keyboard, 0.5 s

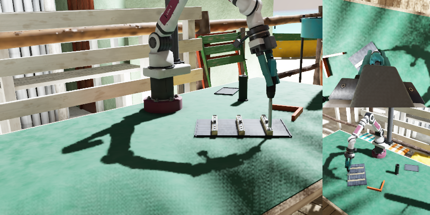R 337 215 1037, 23 93 -28, -76 0 -65, 27. Camera 396, -1 26 96, 100 5 0

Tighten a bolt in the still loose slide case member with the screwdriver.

> f3 x26
